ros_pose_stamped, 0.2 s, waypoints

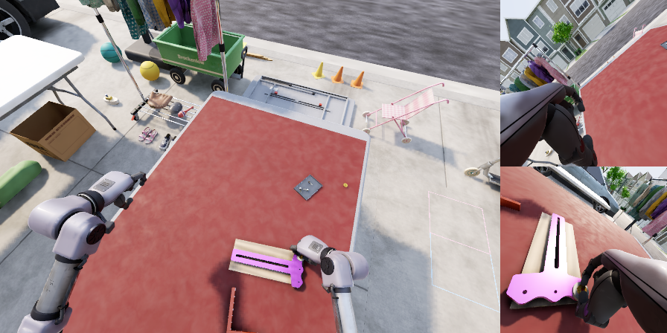R 357 -194 784, -2 3 -100, 68 73 1, 1, tips 16 35 107, 22 58 109, 5 44 67, -12 41 60, -27 39 54. L 509 361 1027, 26 0 -97, -91 35 -24, 26, tips 15 -18 108, 23 -75 110, 5 -43 74, -11 -40 66, -27 -37 60. Base. Head 0 58. Camera 229 0 1627, 53 0 -85, 0 -100 0
right_pose: {position: {x: 0.3566, y: -0.1943, z: 0.7842}, orientation: {x: -0.366, y: -0.930, z: -0.009, w: 0.014}}
right_gripper: {position: 0.0013}
right_thumb: {thumb_x: 0.0156, thumb_y: 0.0347, thumb_z: 0.1075}
right_index: {index_x: 0.0219, index_y: 0.0583, index_z: 0.1086}
right_middle: {middle_x: 0.0050, middle_y: 0.0437, middle_z: 0.0669}
right_ring: {ring_x: -0.0115, ring_y: 0.0412, ring_z: 0.0599}
right_little: {little_x: -0.0274, little_y: 0.0389, little_z: 0.0542}
left_pose: {position: {x: 0.5093, y: 0.3610, z: 1.0275}, orientation: {x: -0.567, y: 0.813, z: -0.075, w: 0.108}}
left_gripper: {position: 0.0265}
left_thumb: {thumb_x: 0.0155, thumb_y: -0.0178, thumb_z: 0.1084}
left_index: {index_x: 0.0235, index_y: -0.0751, index_z: 0.1095}
left_middle: {middle_x: 0.0050, middle_y: -0.0435, middle_z: 0.0741}
left_ring: {ring_x: -0.0113, ring_y: -0.0401, ring_z: 0.0657}
left_little: {little_x: -0.0270, little_y: -0.0374, little_z: 0.0598}
base: {forward: 0.0000, left: 0.0000, turn_left: 0.000}
head: {pan: -0.001, tilt: 1.012}

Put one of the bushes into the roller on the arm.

right_pose: {position: {x: 0.3553, y: -0.1942, z: 0.7839}, orientation: {x: -0.366, y: -0.931, z: -0.002, w: -0.001}}
right_gripper: {position: 0.0000}
right_thumb: {thumb_x: 0.0160, thumb_y: 0.0355, thumb_z: 0.1069}
right_index: {index_x: 0.0221, index_y: 0.0576, index_z: 0.1084}
right_middle: {middle_x: 0.0050, middle_y: 0.0437, middle_z: 0.0679}
right_ring: {ring_x: -0.0114, ring_y: 0.0412, ring_z: 0.0598}
right_little: {little_x: -0.0272, little_y: 0.0389, little_z: 0.0541}
left_pose: {position: {x: 0.5094, y: 0.3607, z: 1.0274}, orientation: {x: -0.567, y: 0.813, z: -0.075, w: 0.108}}
left_gripper: {position: 0.0266}
left_thumb: {thumb_x: 0.0156, thumb_y: -0.0177, thumb_z: 0.1085}
left_index: {index_x: 0.0238, index_y: -0.0754, index_z: 0.1094}
left_ring: {ring_x: -0.0114, ring_y: -0.0401, ring_z: 0.0658}
left_little: {little_x: -0.0270, little_y: -0.0374, little_z: 0.0599}
head: {pan: 0.001, tilt: 1.012}
